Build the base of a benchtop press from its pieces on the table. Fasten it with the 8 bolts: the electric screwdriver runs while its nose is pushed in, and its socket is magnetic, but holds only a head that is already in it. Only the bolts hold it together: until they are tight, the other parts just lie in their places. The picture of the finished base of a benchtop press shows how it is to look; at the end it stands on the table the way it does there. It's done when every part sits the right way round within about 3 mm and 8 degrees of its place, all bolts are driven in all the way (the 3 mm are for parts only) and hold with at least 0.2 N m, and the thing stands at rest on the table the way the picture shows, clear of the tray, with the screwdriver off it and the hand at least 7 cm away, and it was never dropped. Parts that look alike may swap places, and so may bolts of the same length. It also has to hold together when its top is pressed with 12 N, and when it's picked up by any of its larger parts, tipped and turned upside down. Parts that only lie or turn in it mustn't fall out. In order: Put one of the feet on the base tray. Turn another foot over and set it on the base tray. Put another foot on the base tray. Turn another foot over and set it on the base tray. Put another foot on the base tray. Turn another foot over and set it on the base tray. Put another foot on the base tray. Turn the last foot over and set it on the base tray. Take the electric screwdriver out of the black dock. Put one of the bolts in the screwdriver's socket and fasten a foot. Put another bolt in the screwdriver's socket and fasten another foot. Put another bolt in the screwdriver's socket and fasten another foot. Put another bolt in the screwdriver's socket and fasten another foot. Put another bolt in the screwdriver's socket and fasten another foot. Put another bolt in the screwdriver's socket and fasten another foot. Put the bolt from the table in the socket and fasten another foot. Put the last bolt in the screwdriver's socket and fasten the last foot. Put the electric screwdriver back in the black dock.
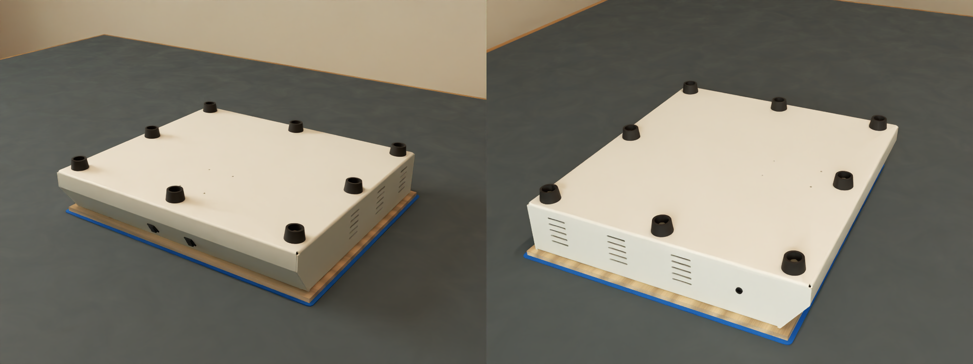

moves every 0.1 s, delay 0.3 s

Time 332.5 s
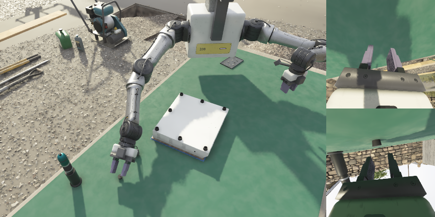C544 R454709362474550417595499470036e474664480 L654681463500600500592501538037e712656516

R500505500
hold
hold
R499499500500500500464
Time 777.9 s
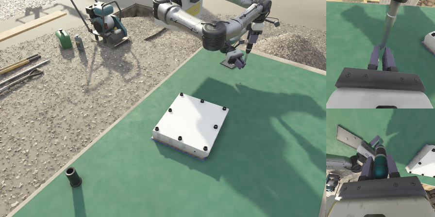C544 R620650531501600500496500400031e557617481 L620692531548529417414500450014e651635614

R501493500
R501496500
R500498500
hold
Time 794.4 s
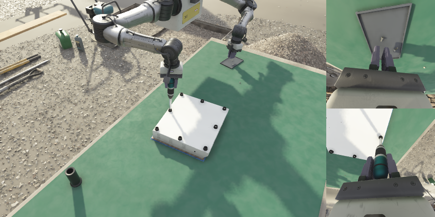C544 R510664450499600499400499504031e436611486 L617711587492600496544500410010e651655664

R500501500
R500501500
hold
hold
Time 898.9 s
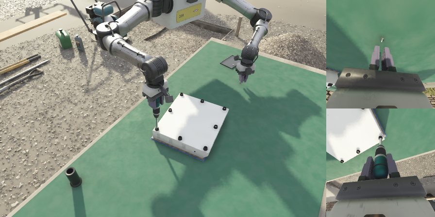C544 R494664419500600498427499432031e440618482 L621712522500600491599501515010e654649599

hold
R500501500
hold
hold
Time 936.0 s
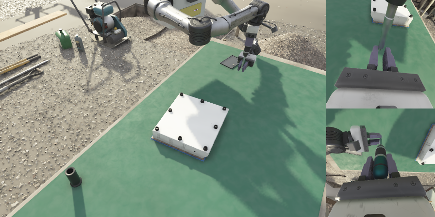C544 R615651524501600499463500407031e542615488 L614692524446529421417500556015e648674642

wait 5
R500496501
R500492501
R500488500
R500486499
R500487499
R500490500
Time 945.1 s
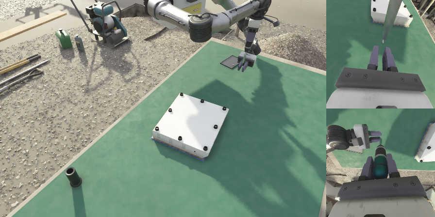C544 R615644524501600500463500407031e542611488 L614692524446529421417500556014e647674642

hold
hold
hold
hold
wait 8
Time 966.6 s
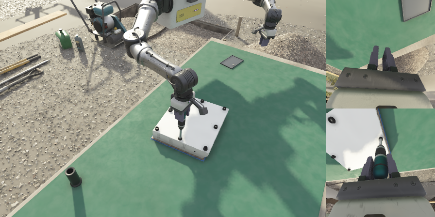C544 R520668406501600499440500420031e471622472 L656678569500600499481501598014e667634651

R499478499e500488499
R500479499 Le500499500
R500483499
R501490500
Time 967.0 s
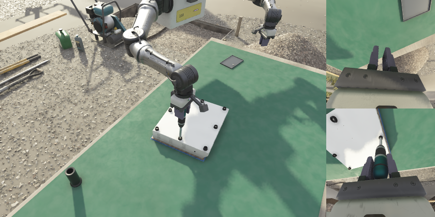C544 R520664406501600499440500420031e471620472 L656678570500600499481501598014e667634651

R500498500
hold
hold
hold
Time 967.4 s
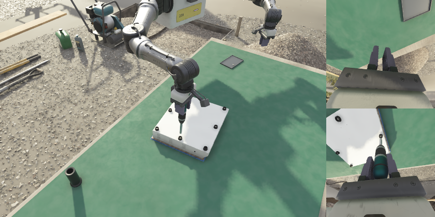C544 R520658406501600499440500420031e471616471 L656678570500600499481501598014e667634651

hold
B500500505
B500500517
B500500533
B500500548
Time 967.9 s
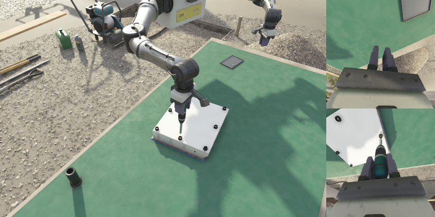C544 R520658406501600499440500420031e471616471 L656678570500600499481501598014e667634651

B500500559
B500500566
B500500567
B500500564
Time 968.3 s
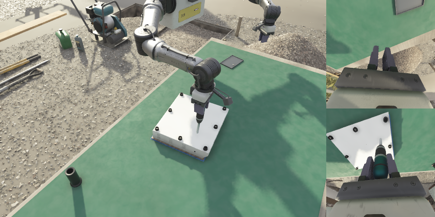C544 R544658406501600499449500414031e484616467 L660678585500600499470501595014e663634663

B500500557
B500500546
B500500531
L499500499 B500500515
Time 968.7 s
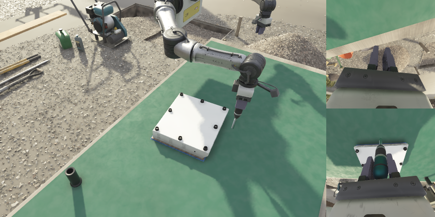C544 R584658414501600500468500405031e513616462 L662678612500600499452501588014e649634690

hold
hold
hold
hold
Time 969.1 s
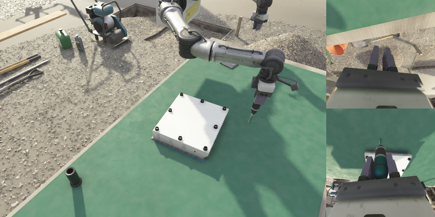C544 R599658420501600500475500403031e529616461 L662678624500600499445501583014e640634702

hold
hold
hold
hold
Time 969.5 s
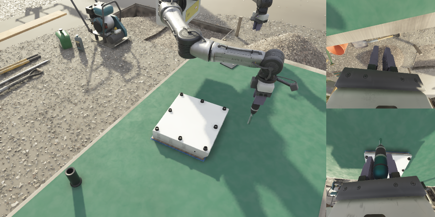C544 R599658419501600500475500403031e528616461 L662678623500600499445501584014e641634702

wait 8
L500500500500500500503
R500497500 L497502496500501499500
R500495500 L492506490501504499500
R500495499 L486512483501507498500
L481516477501509496495
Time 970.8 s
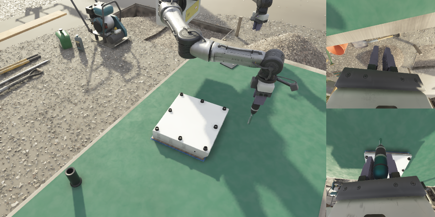C544 R599658419501600500475500403031e528616461 L661678623500600499445501584014e641634702

L476519472502511495500
L472522468502513495500
L471523465501514494505
L472524465501514494500e505518464
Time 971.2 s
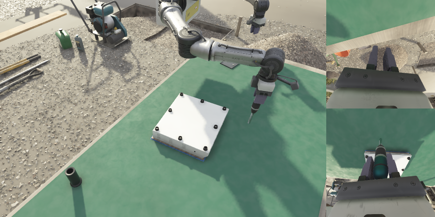C544 R599657419501600500475500403031e528615461 L656682616504600500453502588017e642637697

L472524465501513495500
R500499500 L471523465501514494500
L470523465501514494500
L471522466501513494500e497516459
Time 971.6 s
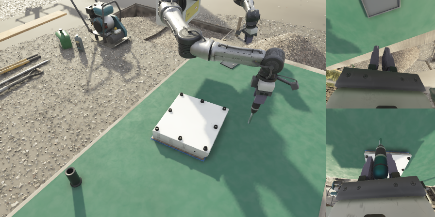C544 R599657419501600500475500403031e528615461 L644693602513599502472502596012e645646682

L474520469500512495500
L478517472500511496500
L482514479500509497500
L487510485500506497500
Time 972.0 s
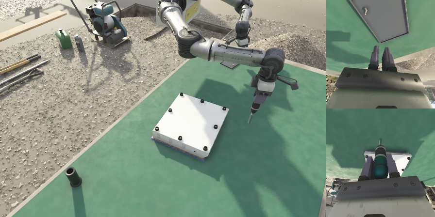C544 R599657419501600500475500403031e528615461 L631703586522598500493501600012e645654664

L493506491500503498500
hold
hold
hold
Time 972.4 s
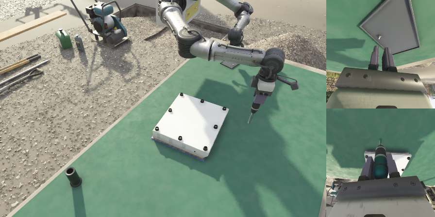C544 R599657419501600500475500403031e528615461 L623709576527596497506501600012e643659652

hold
hold
hold
hold
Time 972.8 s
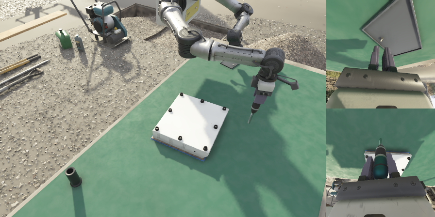C544 R599657419501600500475500403031e528615461 L623710576527596497507501600012e642659651

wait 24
L500504499500503500500
L499510499500505500500
L499514499500505500500
L500515499500504500500e499502501
L501512499
L501507499
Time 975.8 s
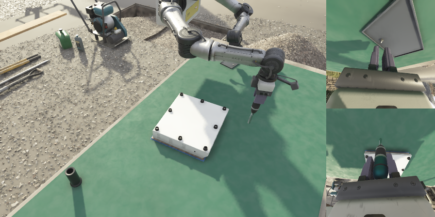C544 R599657419501600500475500403031e528615461 L623712575527596496511501599012e642660652

L500504500
hold
hold
L500499499500500501494
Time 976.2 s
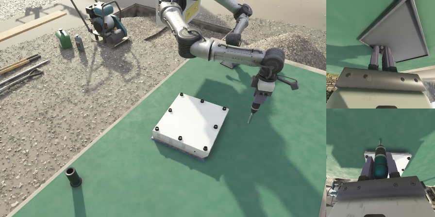C544 R599657419501600500475500403031e528615461 L623717575527596495515501599012e641661652

hold
L501500500
hold
L500500500
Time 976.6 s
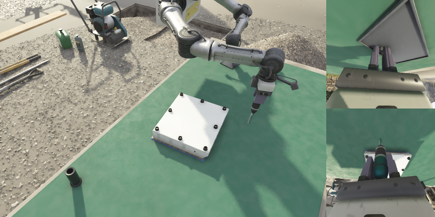C544 R599657419501600500475500403031e528615461 L623717575527596495515501599012e641661652

hold
L499500500
L496500503500500499497
L493500505
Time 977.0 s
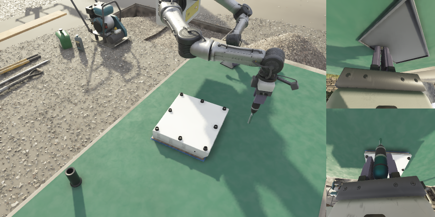C544 R599657419501600500475500403031e528615461 L623717575526596495515501599007e641661652

L492500505
L493500505
L493500505
L494500504500500501506
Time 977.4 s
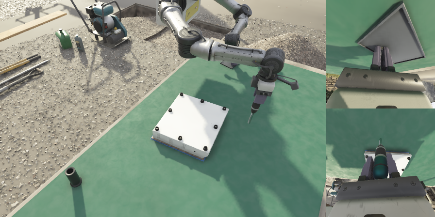C544 R599657419501600500475500403031e528615461 L621717577527596495515501599006e641662652

hold
hold
hold
L501497499
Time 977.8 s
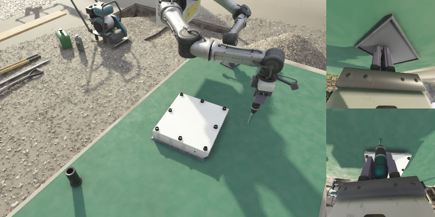C544 R599657419501600500475500403031e528615461 L618717579526596495515501599006e640663654

L501491500
L501488500500500502500
L502490499501500506500
L503493499502500509500e505492503
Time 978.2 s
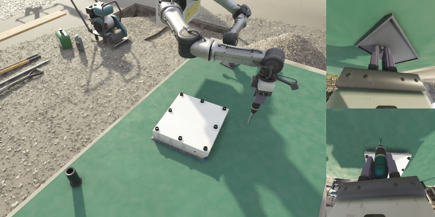C544 R599657419501600500475500403031e528615461 L618716578526596495515501599012e640663654

L503495499502500510500
L503495499501500509500
L502496499501500506500
L501498500501500504500
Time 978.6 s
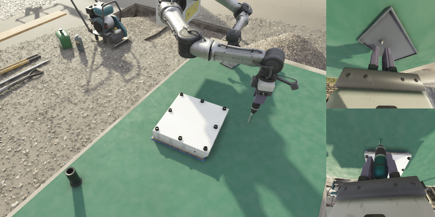C544 R599657419501600500475500403031e528615461 L619712578517599497514501599012e642660655

hold
hold
hold
hold
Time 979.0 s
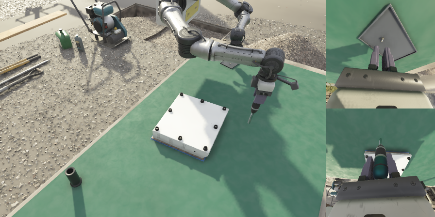C544 R599657419501600500475500403031e528615461 L620711578508600498514501599012e643659656

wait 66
L500503500500500500503
L500510500500501500500
L499515500500502500497
L499515500
L500513500
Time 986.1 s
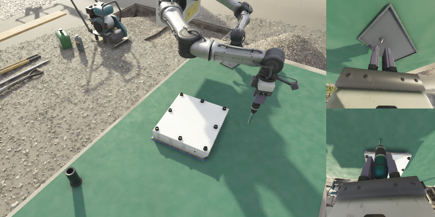C544 R599657419501600500475500403031e528615461 L620712578508600498515501599012e643659656

L500509500
L500505500
hold
hold
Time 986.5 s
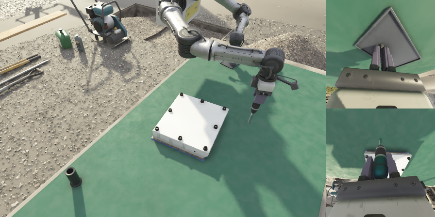C544 R599657419501600500475500403031e528615461 L619718578508600498516501599009e641662656

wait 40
L500501499
L500500499
L501499499
L501499498
L501500498
L501501499
L500502500
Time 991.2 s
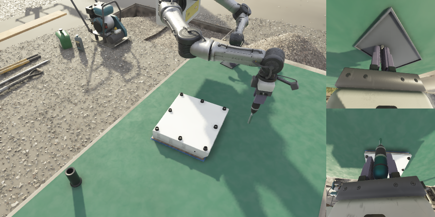C544 R599657419501600500475500403031e528615461 L619718578508600498516501599009e641662656

hold
L500502500500500500492
hold
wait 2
R500499501 L500500499
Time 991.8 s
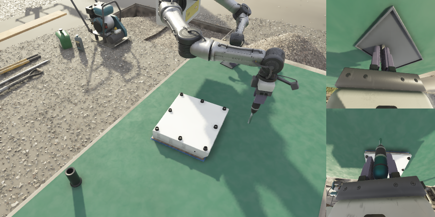C544 R599657419501600500475500403031e528615461 L620718578508600498516501599009e641662656

R502498506500498500500 L500492499
R504498513500495500500 L501485500500499501500e506492500
R506497520500492500500 L502484499499495504500
R508497526500490500500 L503487498499492508500
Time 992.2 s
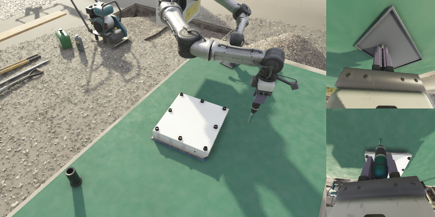C544 R599657420501600500475500403031e528615461 L620718578508600498516501599002e641662656

R510496532500488500500 L504491497500489510500
R511496536500487500500 L504494497500487511500
R511496537501486500500 L504495497499487512500
R511497538501486500500e501497500 L505495497499487512500
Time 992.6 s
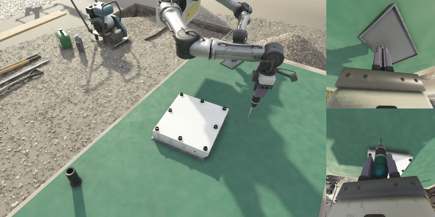C544 R602656430501600499488499401031e526616461 L621712577500600497507503600002e643660657

R512497539500485500500 L505495497499487512500
R512495539500485500500 L504495496498487512500
R512496539501486500500 L505495496497487512500
R512496539501486500500 L505495496496487512500
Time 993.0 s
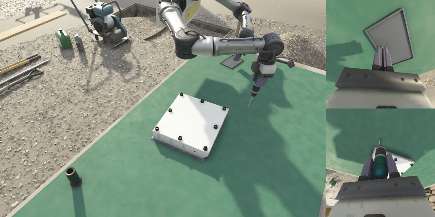C544 R606655447501600500510499400031e525616460 L622709576483598494487503599002e642661659

R512496539500485500500 L505494496496487511500
R513496539500485500500 L505494496495487511500
R513496538500486500500e516497504 L506494496494487511500
R512496538500486500500 L506494496494486510500
